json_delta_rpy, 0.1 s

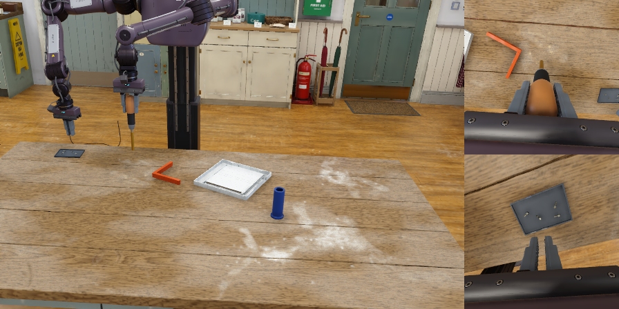R 270 -453 95, -3 5 -100, -19 -98 -4, 10. L 455 -118 287, 0 0 -100, 0 -100 0, 35. Base. Camera 2054 354 862, -91 -4 -42, -6 100 4

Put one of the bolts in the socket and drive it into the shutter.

{"right": {"position": {"x": 3.4, "y": 4.5, "z": -3.0}, "rotation": {"roll": 1.0, "pitch": 1.6, "yaw": -7.2}}, "left": {"grip": 0.23}}
